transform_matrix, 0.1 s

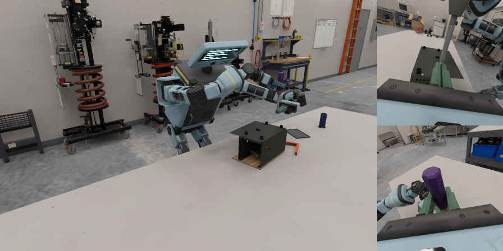R 568 177 375, 53 76 -38, 82 -58 0, 27. L 562 180 223, 3 -99 -14, -100 -3 0, 2. Base. Camera 1352 -924 624, -79 50 -35, 54 84 -4
right matrix: 0.218 0.817 0.534 0.568 0.306 -0.576 0.758 0.177 0.927 -0.002 -0.375 0.375; gripper: 0.027
left matrix: 0.009 -0.999 0.033 0.562 -0.135 -0.034 -0.990 0.180 0.991 0.004 -0.135 0.223; gripper: 0.002
base: 0.000 0.000 0.000

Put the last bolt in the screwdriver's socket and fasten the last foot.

right matrix: 0.215 0.818 0.534 0.567 0.305 -0.576 0.759 0.176 0.928 -0.001 -0.373 0.375; gripper: 0.000
left matrix: 0.010 -0.999 0.035 0.562 -0.131 -0.036 -0.991 0.180 0.991 0.005 -0.131 0.224; gripper: 0.003
